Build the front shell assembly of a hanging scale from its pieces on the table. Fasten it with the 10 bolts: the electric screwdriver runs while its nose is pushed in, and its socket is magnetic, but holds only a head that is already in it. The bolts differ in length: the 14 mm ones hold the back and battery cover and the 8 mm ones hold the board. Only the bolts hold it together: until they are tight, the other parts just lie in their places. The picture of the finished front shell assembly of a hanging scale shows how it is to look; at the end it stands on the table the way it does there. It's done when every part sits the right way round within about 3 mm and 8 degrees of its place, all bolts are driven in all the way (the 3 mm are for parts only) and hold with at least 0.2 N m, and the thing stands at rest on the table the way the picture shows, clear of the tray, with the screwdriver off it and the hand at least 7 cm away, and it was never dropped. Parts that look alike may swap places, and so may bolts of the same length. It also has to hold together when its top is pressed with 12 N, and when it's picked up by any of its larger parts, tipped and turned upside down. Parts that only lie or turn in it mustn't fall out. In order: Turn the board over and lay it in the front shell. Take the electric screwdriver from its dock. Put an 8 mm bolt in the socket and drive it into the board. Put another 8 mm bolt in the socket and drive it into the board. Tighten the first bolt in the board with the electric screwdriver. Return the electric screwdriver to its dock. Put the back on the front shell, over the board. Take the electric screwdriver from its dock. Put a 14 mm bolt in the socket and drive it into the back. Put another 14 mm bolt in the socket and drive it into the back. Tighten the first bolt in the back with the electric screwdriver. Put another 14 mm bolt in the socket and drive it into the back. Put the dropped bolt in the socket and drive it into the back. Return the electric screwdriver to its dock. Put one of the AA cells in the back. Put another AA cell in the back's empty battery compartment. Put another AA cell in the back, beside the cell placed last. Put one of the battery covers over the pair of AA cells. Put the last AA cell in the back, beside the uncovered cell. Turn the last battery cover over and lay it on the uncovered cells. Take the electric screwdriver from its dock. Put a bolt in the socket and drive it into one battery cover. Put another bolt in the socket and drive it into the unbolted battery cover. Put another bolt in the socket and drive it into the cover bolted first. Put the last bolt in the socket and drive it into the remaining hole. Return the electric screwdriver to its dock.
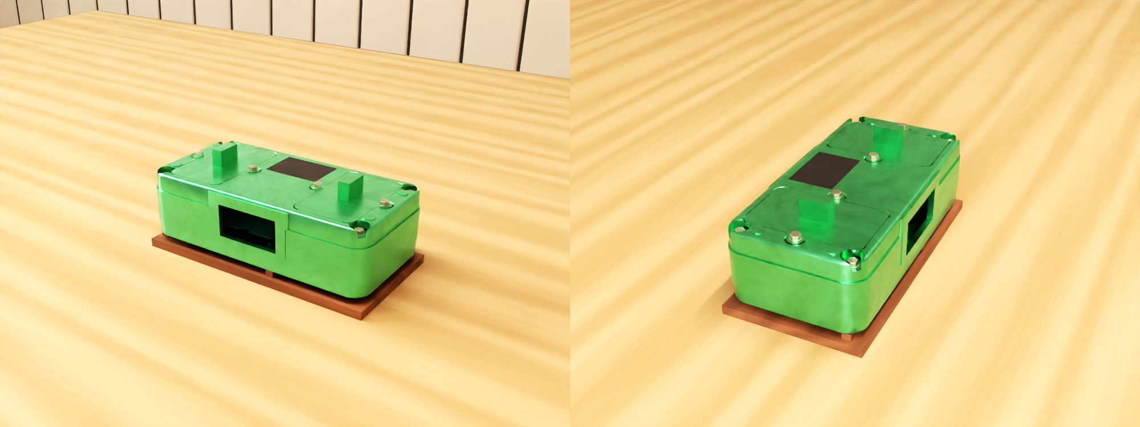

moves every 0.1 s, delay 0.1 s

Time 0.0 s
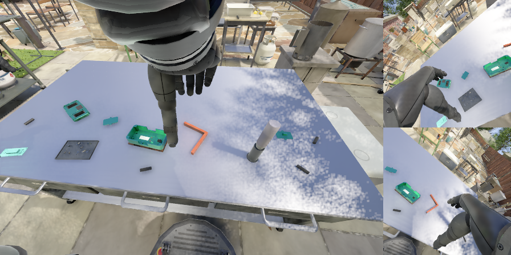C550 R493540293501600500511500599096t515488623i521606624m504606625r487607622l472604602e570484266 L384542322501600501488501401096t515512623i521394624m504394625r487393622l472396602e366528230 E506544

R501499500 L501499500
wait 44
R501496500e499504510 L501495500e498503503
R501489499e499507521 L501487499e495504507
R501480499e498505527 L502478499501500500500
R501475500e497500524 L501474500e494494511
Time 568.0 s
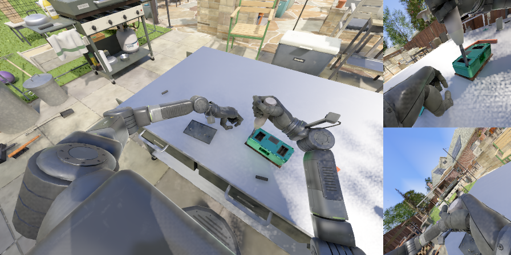C552 R545584336401494510511483598000t536563603i520535573m505533573r491528570l479527569e580616234 L547638353538590481409534476001t518465606i518441608m506457574r490460566l479461559e434595330 E536550

R500500499m500509481
R500498499
hold
hold
hold
Rr498512481
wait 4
R500499499
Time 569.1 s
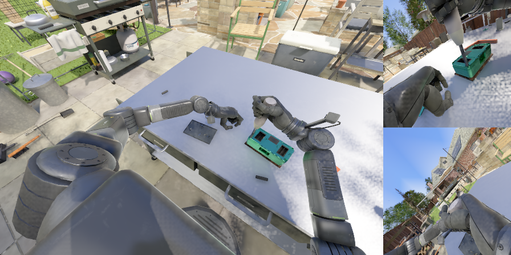C552 R545585336401494510511483598000t536563603i520535573m506533573r491528570l479527569e580616234 L547638353538590481409534476001t518465606i518441608m506457574r490460566l479461559e434595330 E536550

R500499500
R500500500
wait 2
R500500498
R500499498
R500499497
R501499498l498513476
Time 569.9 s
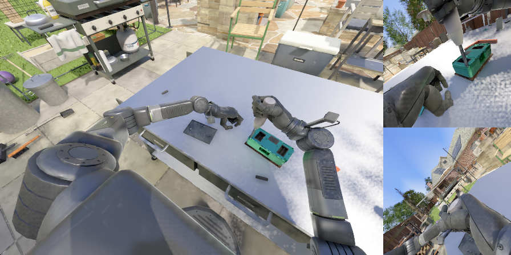C552 R545585337401495510511483598000t536563603i520535573m506533573r491528570l479527569e580616235 L547638353538590481409534476001t518465606i518441608m506457574r490460566l479461559e434595331 E536550

R502498498
hold
R501498499
hold
hold
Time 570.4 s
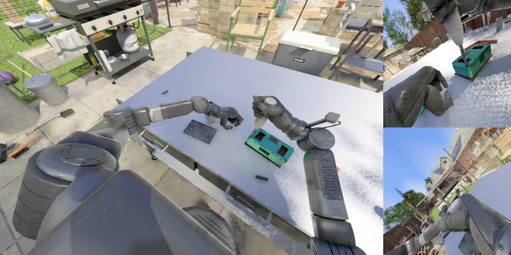C552 R546585337401495510511483598000t536563603i520535573m506533573r491528570l479527569e580616234 L547638353538590481409534476001t518465606i518441608m506457574r490460566l479461559e434595331 E536550

hold
Rr499512480l499513477
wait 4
Re481506505
hold
R499498499
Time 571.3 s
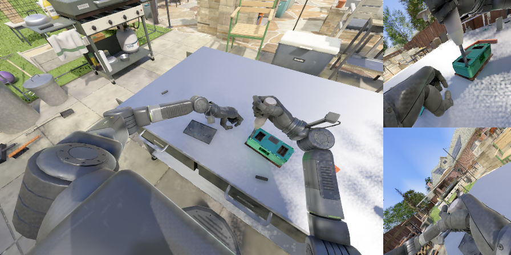C552 R545585337401494511511483598000t536563603i520535573m506533573r491528570l479527569e578617235 L547638353538591481409534476001t518465606i518441608m506457574r490460566l479461559e434595331 E536550

hold
hold
hold
hold
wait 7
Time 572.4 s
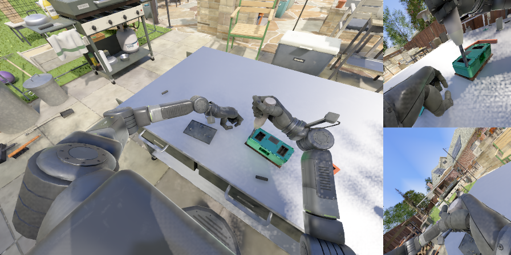C552 R545585337401494510511483598000t536563603i520535573m506533573r491528570l479527569e575618236 L547638353538590481409534476001t518465606i518441608m506457574r490460566l479461559e434595330 E536550

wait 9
Rr498512481
hold
R500499499
hold
R500500499
hold
R500500498
hold
R501499497
hold
R502499498m499508480l499514477
hold
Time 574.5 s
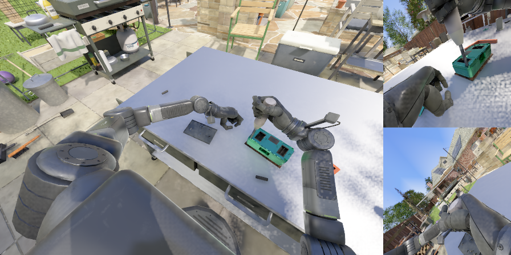C552 R545585336401495510511482598000t536563603i520535573m506533573r491528570l479527569e575618236 L547638353538590481409534476001t518465606i518441608m506457574r490460566l479461559e434595331 E536550

R501498500
hold
R500498500
R499498499
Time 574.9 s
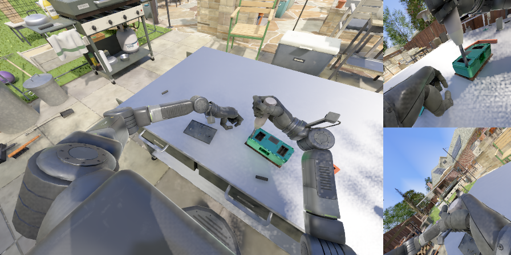C552 R546585337401495510511483598000t536563603i520535573m505533573r491528570l479527569e575618236 L547638353538590481409534476001t518465606i518441608m506457574r490460566l479461559e434595331 E536550

hold
hold
R500498498
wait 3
Rr499512480
Rm500509481e489503504
Rl498513478
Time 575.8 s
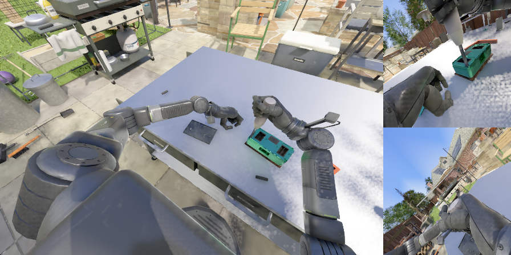C552 R545585337401495510511483598000t536563603i520535573m505533573r491528570l479527569e575618236 L547638353538590481409534476001t518465606i518441608m506457574r490460566l479461559e434595330 E536550

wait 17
Rl499513477
hold
hold
hold
hold
R500499498
R499499498
Rr498512481
R500499498
hold
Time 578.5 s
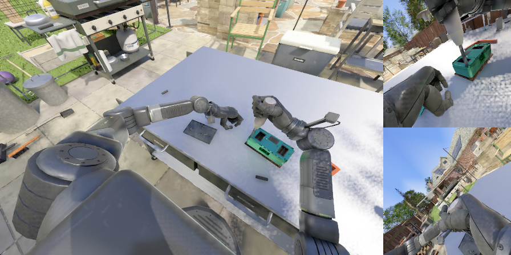C552 R545585336401495510511482598000t536563603i520535573m506533573r491528570l479527569e572619237 L547638353538590481409534476001t518465606i518441608m506457574r490460566l479461559e434595331 E536550

R501499497
R501499498
R502499499
hold
R501499500
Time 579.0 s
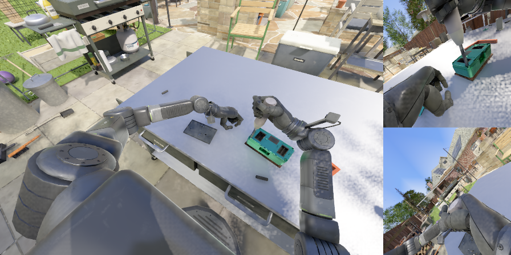C552 R546585336401495510511482598000t536563603i520535573m506533573r491528570l479527569e572619237 L547638353538590481409534476001t518465606i518441608m506457574r490460566l479461559e434595331 E536550

R500499500
R499499500
R499499499
R499498498
hold
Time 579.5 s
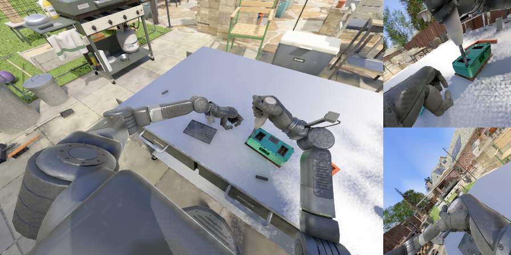C552 R545585337401495511511483598000t536563603i520535573m506533573r491528570l479527569e573619237 L547638353538590481409534476001t518465606i518441608m506457574r490460566l479461559e434595331 E536550

R500498498
Rm499509481
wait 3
Re492501502
hold
hold
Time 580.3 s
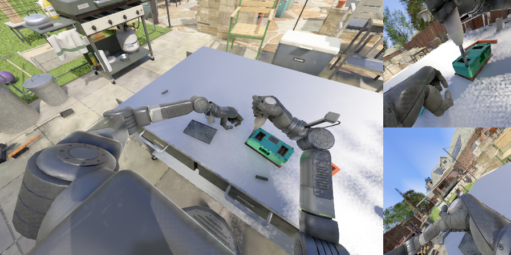C552 R545585336401495510511483598000t536563603i520535573m505533573r491528570l479527569e571619237 L547638353538590481409534476001t518465606i518441608m506457574r490460566l479461559e434595330 E536550

Rr499512480
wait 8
Rm500509481
hold
hold
Rl498513478
hold
hold
hold
hold
Rl499513478
hold
hold
hold
hold
R500499498
hold
hold
R501499498
hold
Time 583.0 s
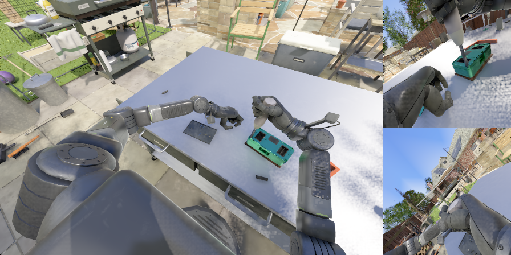C552 R545585336401495510511482598000t536563603i520535573m506533573r491528570l479527569e570619237 L547638353538590481409534476001t518465606i518441608m506457574r490460566l479461559e434595331 E536550

R502499498
R502499499
hold
R500499500
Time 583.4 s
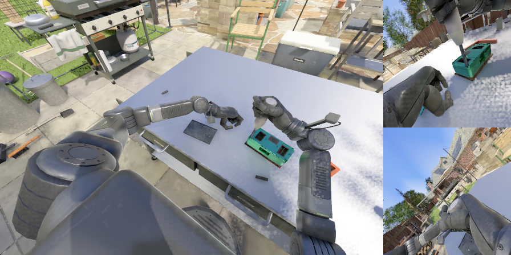C552 R546585336401494510511482598000t536563603i520535573m506533573r491528570l479527569e570619237 L547638353538590481409534476001t518465606i518441608m506457574r490460566l479461559e434595331 E536550

hold
R499499500r498512481
R499498499
R499498498
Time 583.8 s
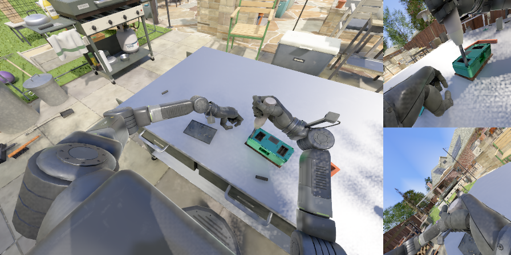C552 R546585337401495511511483598000t536563603i520535573m506533573r491528570l479527569e571619237 L547638353538590481409534476001t518465606i518441608m506457574r490460566l479461559e434595331 E536550

hold
hold
R501498498
hold
Rl499513477
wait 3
Re495501502
hold
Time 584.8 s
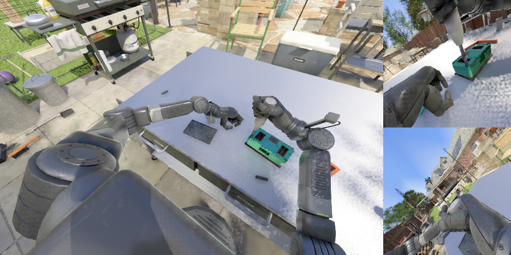C552 R545585336401495510511482598000t536563603i520535573m506533573r491528570l479527569e570619237 L547638353538590481409534476001t518465606i518441608m506457574r490460566l479461559e434595330 E536550

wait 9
Rr499512480
hold
hold
hold
hold
hold
hold
hold
Rl498513478
hold
hold
hold
hold
R500499498
R499499498
R500500498l499513477
hold
hold
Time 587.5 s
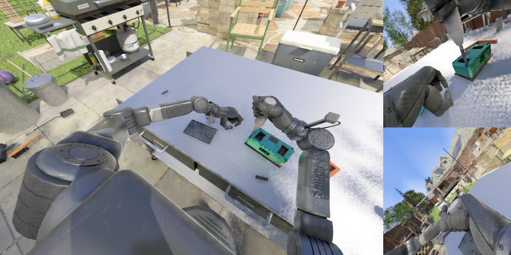C552 R545585336401495510511482598000t536563603i520535573m506533573r491528570l479527569e569619238 L547638353538590481409534476001t518465606i518441608m506457574r490460566l479461559e434595331 E536550

R501499499
R501499500
hold
R500499500
R499498499m499509481
R498498498
